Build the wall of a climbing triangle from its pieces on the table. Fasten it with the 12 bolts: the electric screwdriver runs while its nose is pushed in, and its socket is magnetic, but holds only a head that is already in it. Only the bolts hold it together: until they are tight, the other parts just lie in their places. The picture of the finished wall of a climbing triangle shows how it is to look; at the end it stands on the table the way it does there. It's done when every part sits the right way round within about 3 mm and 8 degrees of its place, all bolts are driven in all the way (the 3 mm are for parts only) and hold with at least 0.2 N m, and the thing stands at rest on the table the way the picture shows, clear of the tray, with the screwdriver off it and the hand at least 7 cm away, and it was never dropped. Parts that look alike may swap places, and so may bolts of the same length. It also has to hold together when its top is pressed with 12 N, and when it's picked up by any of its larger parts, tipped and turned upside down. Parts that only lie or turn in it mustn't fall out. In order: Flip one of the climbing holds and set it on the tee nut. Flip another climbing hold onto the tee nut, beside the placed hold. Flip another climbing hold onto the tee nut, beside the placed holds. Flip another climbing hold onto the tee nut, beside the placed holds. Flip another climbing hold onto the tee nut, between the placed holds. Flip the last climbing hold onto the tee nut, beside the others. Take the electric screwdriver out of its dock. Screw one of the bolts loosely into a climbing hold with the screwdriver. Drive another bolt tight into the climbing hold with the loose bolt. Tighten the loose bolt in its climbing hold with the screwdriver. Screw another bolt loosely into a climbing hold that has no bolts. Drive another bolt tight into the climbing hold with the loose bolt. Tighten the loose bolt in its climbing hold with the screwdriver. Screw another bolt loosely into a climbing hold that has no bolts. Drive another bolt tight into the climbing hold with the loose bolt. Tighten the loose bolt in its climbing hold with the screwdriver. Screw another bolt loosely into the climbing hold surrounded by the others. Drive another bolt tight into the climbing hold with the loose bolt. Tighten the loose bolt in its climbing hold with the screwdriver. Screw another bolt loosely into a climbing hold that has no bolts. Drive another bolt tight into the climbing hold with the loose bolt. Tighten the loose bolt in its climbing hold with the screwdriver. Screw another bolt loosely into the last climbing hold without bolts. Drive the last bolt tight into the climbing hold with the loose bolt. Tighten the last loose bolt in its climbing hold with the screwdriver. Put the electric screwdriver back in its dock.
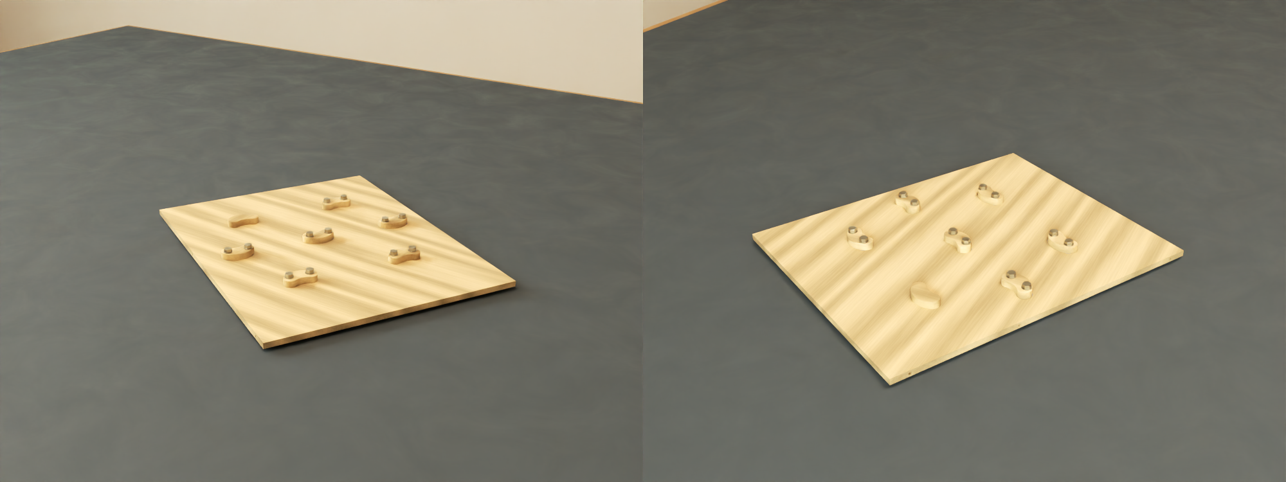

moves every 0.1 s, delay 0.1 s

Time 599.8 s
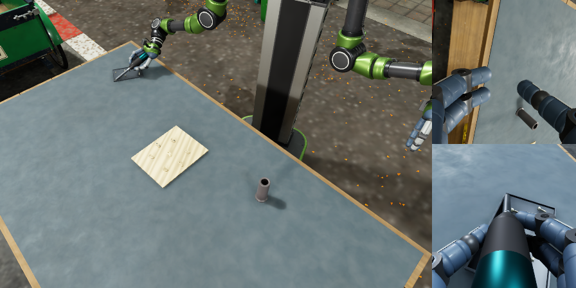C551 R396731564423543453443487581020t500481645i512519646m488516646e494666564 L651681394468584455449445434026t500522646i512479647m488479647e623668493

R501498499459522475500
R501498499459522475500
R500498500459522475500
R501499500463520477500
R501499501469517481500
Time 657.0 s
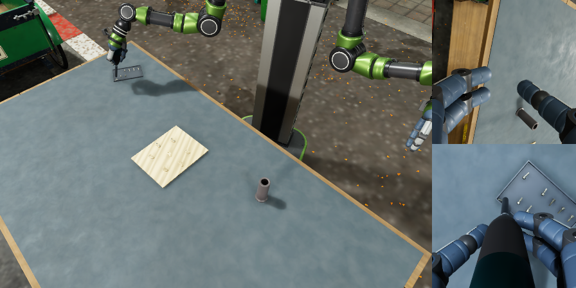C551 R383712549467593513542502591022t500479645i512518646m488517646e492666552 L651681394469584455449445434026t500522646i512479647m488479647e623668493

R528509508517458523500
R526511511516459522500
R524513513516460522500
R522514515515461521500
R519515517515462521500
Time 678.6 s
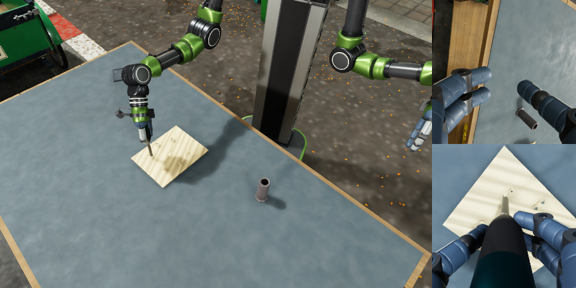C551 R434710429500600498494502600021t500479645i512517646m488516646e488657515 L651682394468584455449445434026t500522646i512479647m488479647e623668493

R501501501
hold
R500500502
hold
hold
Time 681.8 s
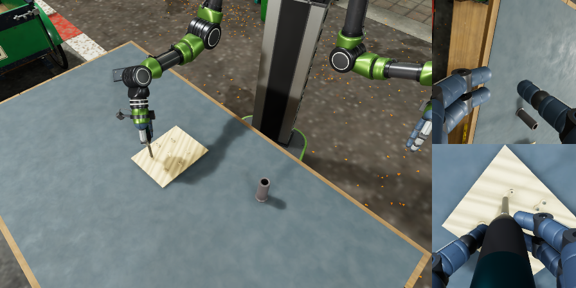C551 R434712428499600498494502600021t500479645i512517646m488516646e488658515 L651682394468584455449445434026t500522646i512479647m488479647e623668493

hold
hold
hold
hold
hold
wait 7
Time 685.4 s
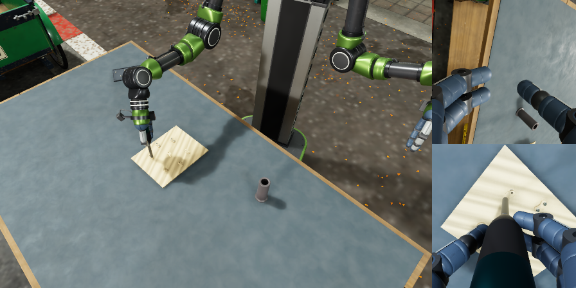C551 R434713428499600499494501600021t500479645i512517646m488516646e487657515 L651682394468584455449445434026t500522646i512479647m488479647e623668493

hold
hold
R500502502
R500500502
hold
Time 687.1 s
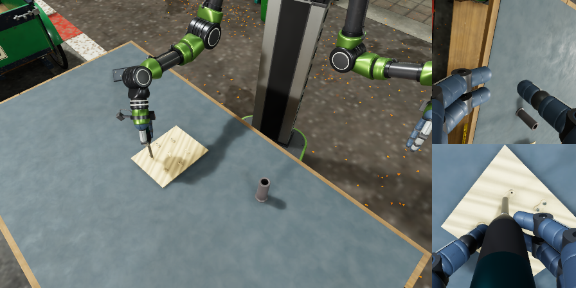C551 R434712428499600499494501600021t500479645i512517646m488516646e487657515 L651682394468584455449445434026t500522646i512479647m488479647e623668493

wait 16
R502502507495500501500
R504502514488500503500
R507504525479500506500
R509507533471500508500
R510507536469500509500
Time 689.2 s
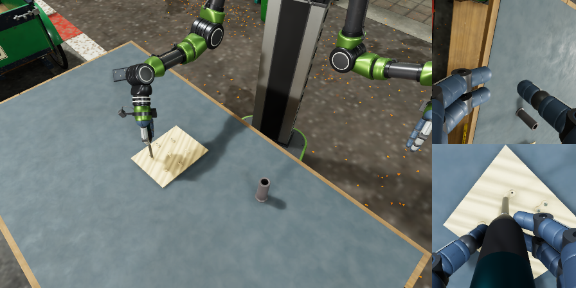C551 R435713431497599489494510599021t500479645i512517646m488516646e491661521 L651682394468584455449445434026t500522646i512479647m488479647e623668493

R509506534470500509500
R507500526477501507500m500484493
R503493516485501504500
R499487513493501502500
R495488514498502500500
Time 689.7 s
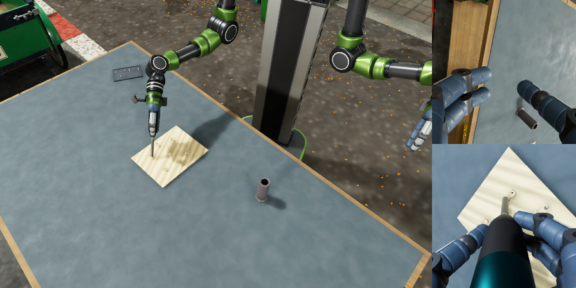C551 R438714441486589456491543590021t500479645i512517646m488516646e506668541 L651682394468584455449445434026t500522646i512479647m488479647e623668493

R489489524502503499500
R483490535504505498500
R478488545505506497500
R476488553506507496500
R474489557506507496500
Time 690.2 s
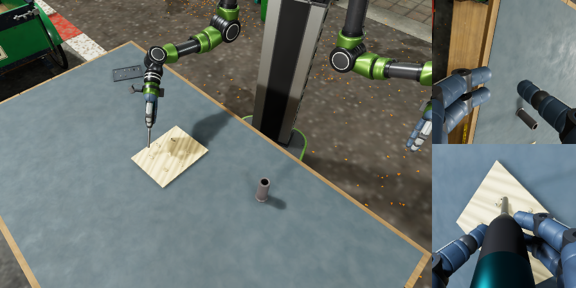C551 R434709450486589457495542590021t500479645i512517646m488516646e508669544 L651682394468584455449445434026t500522646i512479647m488479647e623668493

R473489559506507496500
R471490559507508496500
R471491559507508496500
R471493558507508496500
R470494558507508496500
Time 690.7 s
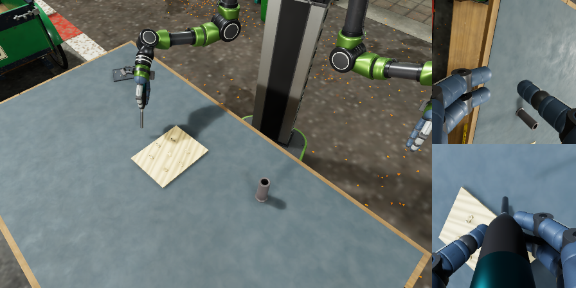C551 R423706473487593466506535593021t500479645i512517646m488516646e509669547 L651682394468584455449445434026t500522646i512479647m488479647e623668493

R470495558507508497500t500521491
R470496559507508497500
R470497560507508496500
R469497560507508496500
R468498559507508496500
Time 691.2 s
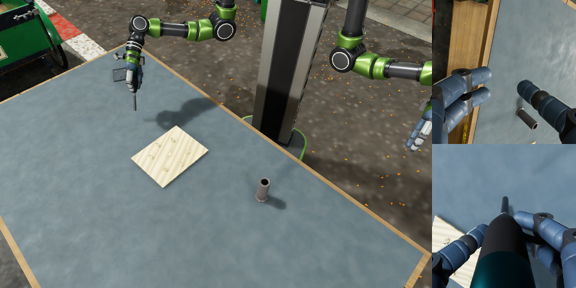C551 R412705495488596475518527595021t500479645i512517646m488516646e504668548 L651681394468584455449445434026t500522646i512479647m488479647e623668493

R467499560507508496500
R467501559507508496500
R468502558507508496500
R469503557507508496500
R469504557507508497500
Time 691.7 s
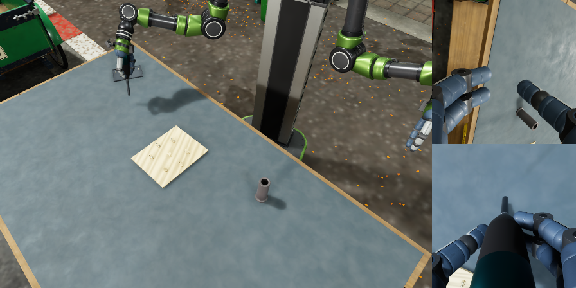C551 R400705518492598484529517594021t500479645i512517646m488516646e494667549 L651681394468584455449445434026t500522646i512479647m488479647e623668493

R469504557507508497500
R469505558507508497500
R471505557507508497500
R472506555507507497500
R476506548506506497500
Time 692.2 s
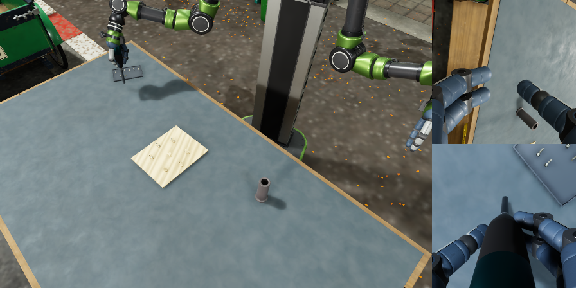C551 R388708540496600494540508592021t500479645i512517646m488516646e483663553 L651681394468584455449445434026t500522646i512479647m488479647e623668493

R481505539504505498500
R488503527503503499500
hold
R498499507501501500500
hold
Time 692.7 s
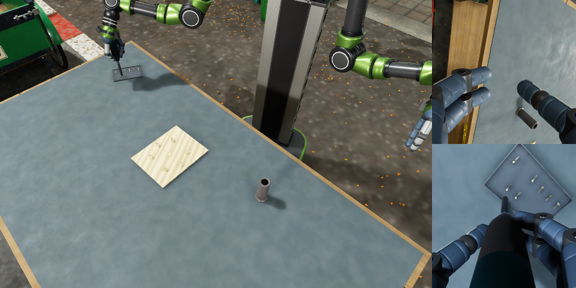C551 R380710555499600499545501589021t500479645i512517646m488516646e475659557 L651681394469584455449445434026t500522646i512479647m488479647e623668493

hold
hold
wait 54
R499501502500501500500
R495505504500502500500
R494509505
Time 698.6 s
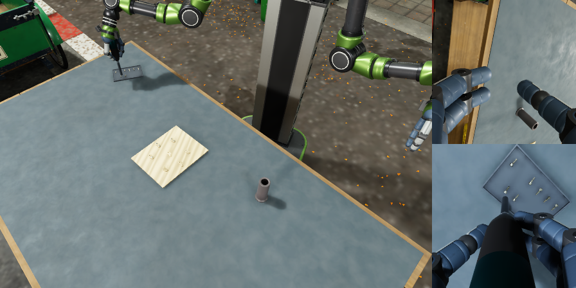C551 R380711555499600500546501589021t500479645i512517646m488516646e474659558 L651681394469584455449445434026t500522646i512479647m488479647e623668493

R494510505500502500500
R496509505500499500500
R496505506500494500500
R495501508500489500500m500484494
R495500510500484500500
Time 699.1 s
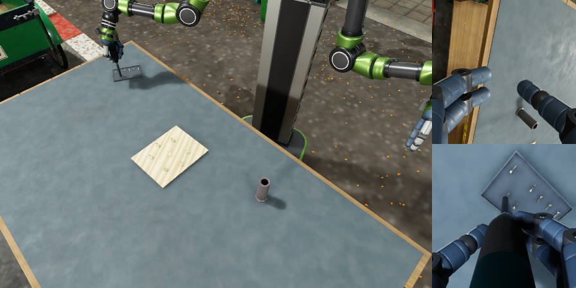C551 R378714557499600500546501589021t500479645i512517646m488516646e472658559 L651681394469584455449445434026t500522646i512479647m488479647e623668493

R494500512500481500500
R493501514500480500500
R492501515500479500500
R493501515500479500500
R493499514500479500500
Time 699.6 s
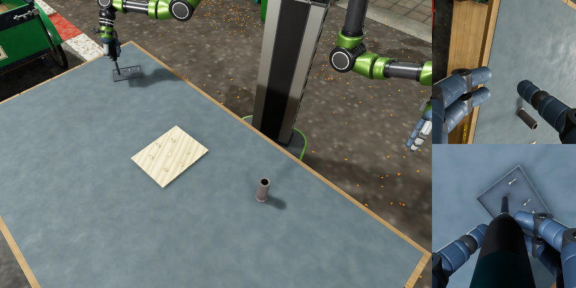C551 R375714561499600500524501597021t500479645i512517646m488516646e464653562 L651682394468584455449445434026t500522646i512479647m488479647e623668493

R493499514500479500500
R492499515500479500500
R492500515500479500500
R492500515500480500500
R493500514500481500500
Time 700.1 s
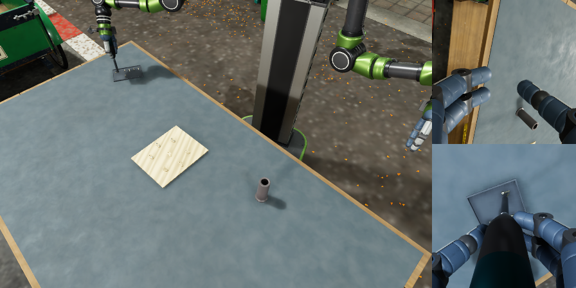C551 R372714567500600499496501600021t500479645i512517646m488516646e454644566 L651681394468584455449445434026t500522646i512479647m488479647e623668493

R493500511500485500500
R492499507500490500500
R493498504
R494496502
R496494501m500485494
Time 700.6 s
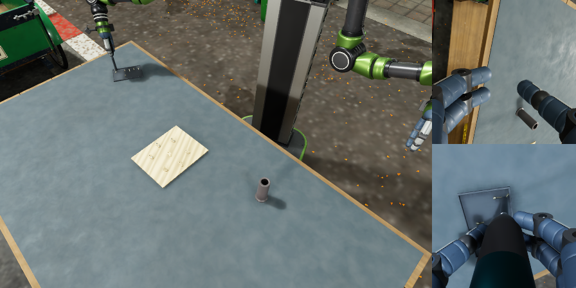C551 R369714570500600499477501597021t500478645i512517646m488515646e444633569 L651681394468584455449445434026t500522646i512479647m488479647e623668493

R498492501t500522491
R501491502500501502500
R505492502498503504500
R512494505495508509500
R518495507492513514500
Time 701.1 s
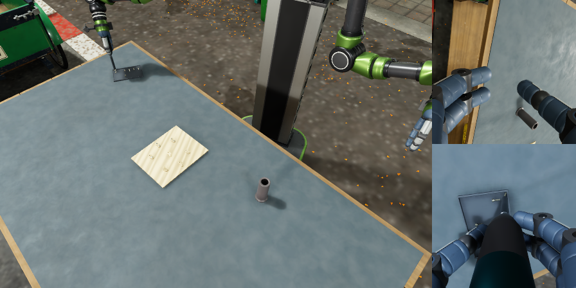C551 R368713571499600498477501597021t500478645i512517646m488516646e445635569 L651681394469584455449445434026t500522646i512479647m488479647e623668493

R526497510488519519500
R533499510484523524500
R539502508482527528500
R542506505480530532500
R543512501479532533500
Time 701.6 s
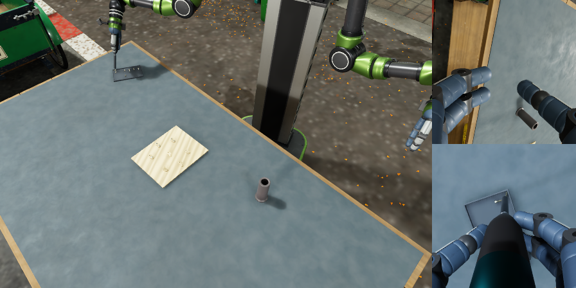C551 R376713574472595487500514599021t500479645i512517646m488516646e472656568 L651681394469584455449445434026t500522646i512479647m488479647e623668493

R542518498478532534500
R539523495479532533500
R535528493480532532500
R530530491481530529500
R525530491483527526500
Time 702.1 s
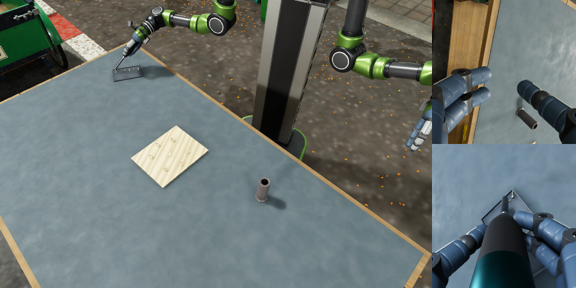C551 R390719572429568484525546585021t500479645i512517646m488516646e507669556 L651681394469584455449445434026t500522646i512479647m488479647e623668493

R519527492487523521500
R514522494490517516500
R509515496494512510500
R505508498
hold
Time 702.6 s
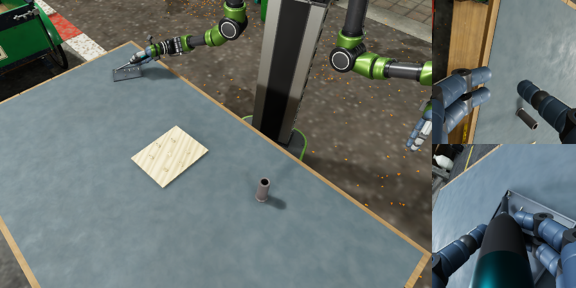C551 R397728569410544498531568567021t500479645i512517646m488516646e517669550 L651682394468584455449445434026t500522646i512479647m488479647e623668493

hold
R501499500499500500500
hold
R500499501
Rt500521492
hold
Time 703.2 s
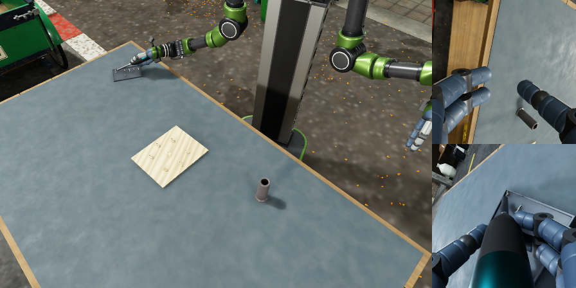C551 R398729569409542499532570565021t500479645i512517646m488516646e517669550 L651681394468584455449445434026t500522646i512479647m488479647e623668493

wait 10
Rm500484493
hold
hold
hold
hold
hold
hold
R501501502
R500502505
R499504507
R499504507
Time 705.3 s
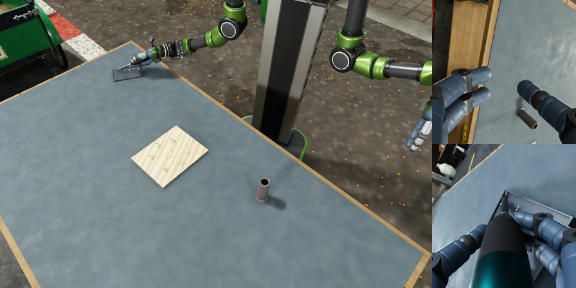C551 R398730569409542499532570565021t500479645i512517646m488516646e517669550 L651681394468584455449445434026t500522646i512479647m488479647e623668493

R499504505
R500504503
hold
hold
hold
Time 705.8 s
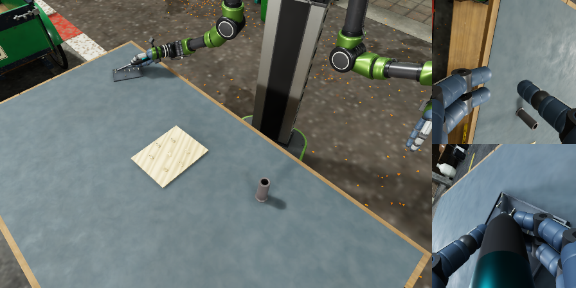C551 R397731571409542499531570565021t500479645i512517646m488516646e515669551 L651681394468584455449445434026t500522646i512479647m488479647e623668493

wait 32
R499500500
R498499499
R496499499
R495499498
R495499499
R496499499
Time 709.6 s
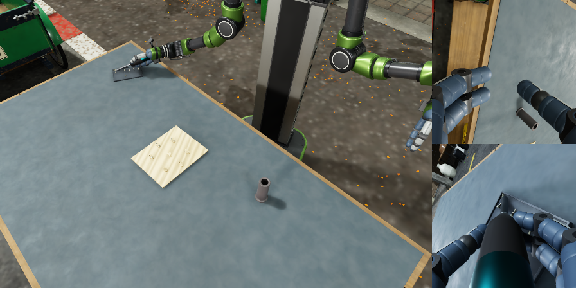C551 R396731570409542499531570565021t500479645i512517646m488516646e514669552 L651681394468584455449445434026t500522646i512479647m488479647e623668493

R496499500
R496499501
R496499502
R497500503
R498499504
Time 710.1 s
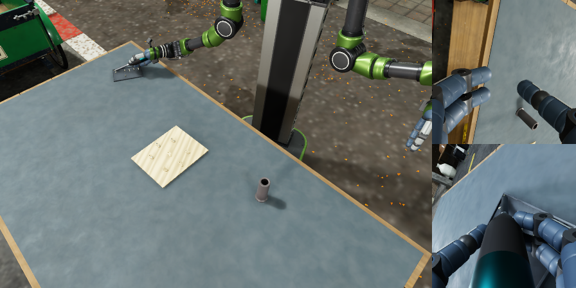C551 R394731570409542499531570565021t500479645i512517646m488516646e512669552 L651681394468584455449445434026t500522646i512479647m488479647e623668493

hold
R498499504
hold
hold
hold
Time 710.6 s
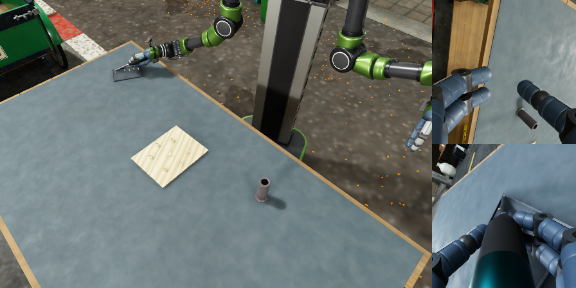C551 R394731571409542498531570564021t500479645i512517646m488516646e512669553 L651682394468584455449445434026t500522646i512479647m488479647e623668493

hold
hold
hold
hold
hold
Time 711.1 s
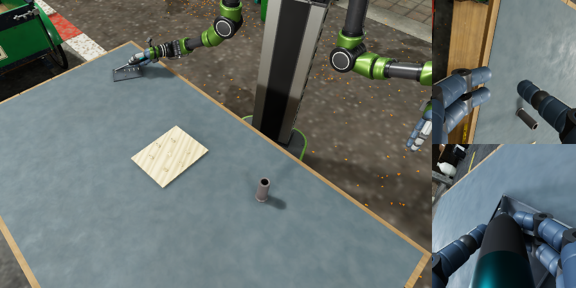C551 R394731571409542498531570564021t500479645i512517646m488516646e512669553 L651682394468584455449445434026t500522646i512479647m488479647e623668493

hold
hold
hold
hold
hold
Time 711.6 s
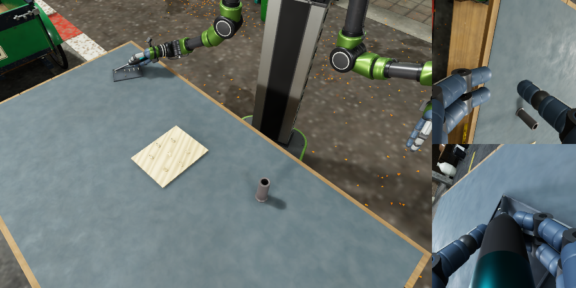C551 R394731571409542498531570564021t500479645i512517646m488516646e512669553 L651682394468584455449445434026t500522646i512479647m488479647e623668493

hold
hold
hold
hold
R498500502503500500500
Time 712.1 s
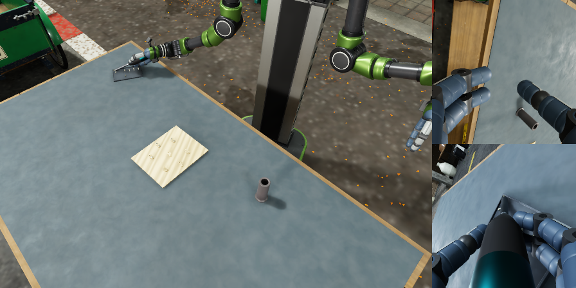C551 R394731571409542498531570564021t500479645i512517646m488516646e512669553 L651682394468584455449445434026t500522646i512479647m488479647e623668493

R499500502510497500500
R500500502519492500500
R499500501530487500500
R499500501539482500500
R499500501545479500500
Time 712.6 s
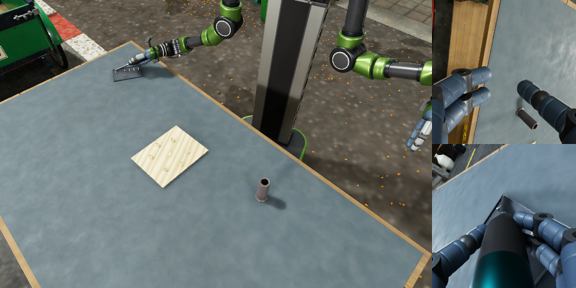C551 R394731571409542499526559576021t500479645i512517646m488516646e512669553 L651682394468584455449445434026t500522646i512479647m488479647e623668493

R499500501548478500500
R499500501549477500500
R499500502550477501500
R499499502550476501500
R499499502550476501500
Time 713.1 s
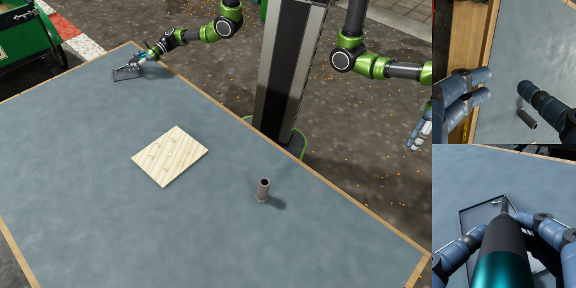C551 R394731571410543499501502600021t500479645i512517646m488516646e512669553 L651682394468584455449445434026t500522646i512479647m488479647e623668493

R500499502549477500500
R500499502547478500500
R501499501541481500500
R502499501530486500500
R502499501514494499500
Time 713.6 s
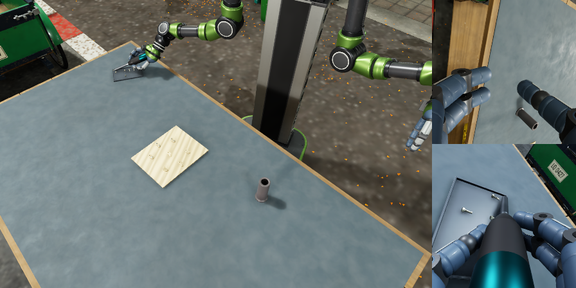C551 R394731571409542499473443577021t500479645i512517646m488516646e513669552 L651681394468584455449445434026t500522646i512479647m488479647e623668493

R503499501497502499500
R502499501479510499500
R502499501466516499500
R500499501461518499500
R499499501460518499500
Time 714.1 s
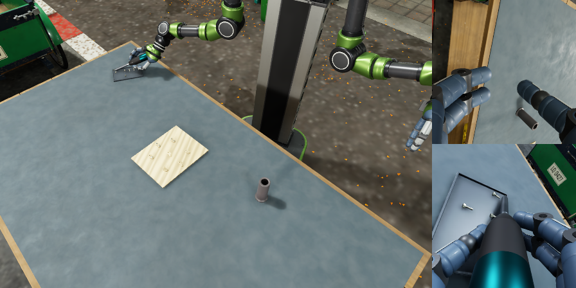C551 R395731571409543500474446580021t500479645i512517646m488516646e514669552 L651681394468584455449445434026t500522646i512479647m488479647e623668493

R499499501463517499500
R499500501463517499500
R499500501460518499500
R499499501456520499500
R500499501454522499500
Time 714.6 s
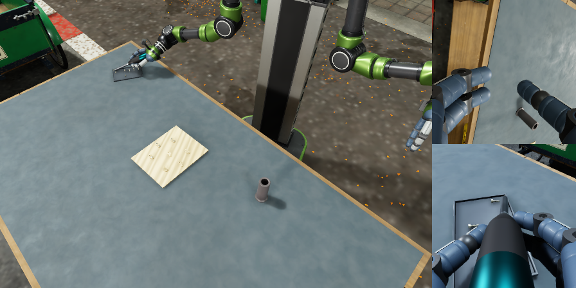C551 R394731571410543499496494600021t500479645i512517646m488516646e512669553 L651681394468584455449445434026t500522646i512479647m488479647e623668493

R500499501452523498500
R500499501452523498500
R501499500455521499500
R502498500464517499500
R503497500475512499500i500480491
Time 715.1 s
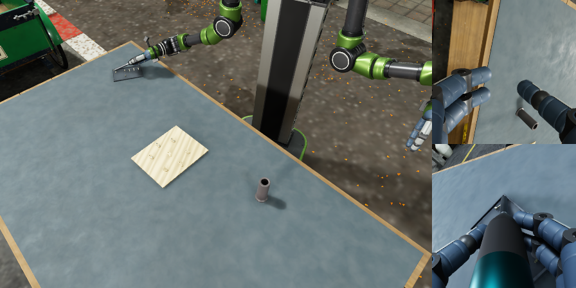C551 R394731571410543499524553581021t500479645i512517646m488516646e512669553 L651682394468584455449445434026t500522646i512479647m488479647e623668493

R504495500
R504493500
R504490500499500499500
R502486501501498498500
R500482501504493494500
